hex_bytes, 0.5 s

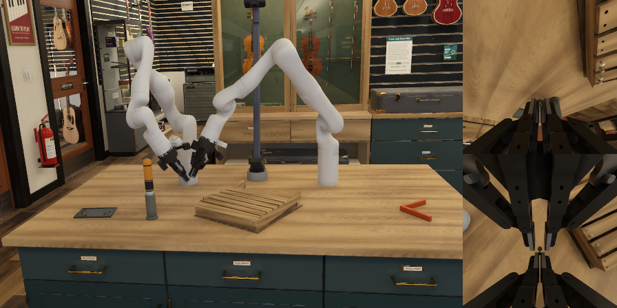R -213 511 1694, 47 85 24, 45 0 -89, 2. L -174 495 1714, -45 87 -22, 46 0 -89, 14. Camera 633, -1 24 97, 100 4 0

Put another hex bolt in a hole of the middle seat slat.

800800800800800800FFF80380084C800800800D5C
